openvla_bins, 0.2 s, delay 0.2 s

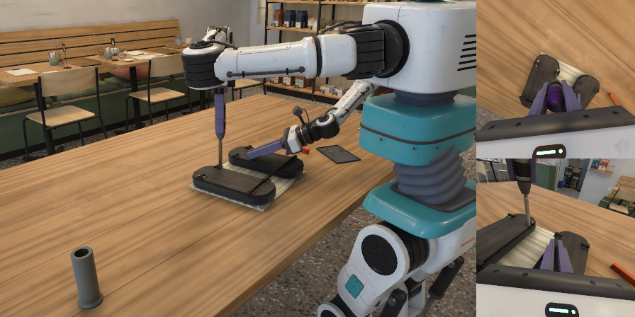R 46 -15 1296, -88 33 33, 19 -39 90, 7. L -55 -96 1179, -1 92 40, -2 -40 92, 32. Base. Camera 565, 0 -92 -40

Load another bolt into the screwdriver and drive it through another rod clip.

128 128 128 128 128 128 17 128 120 124 128 128 128 0 128 128 128
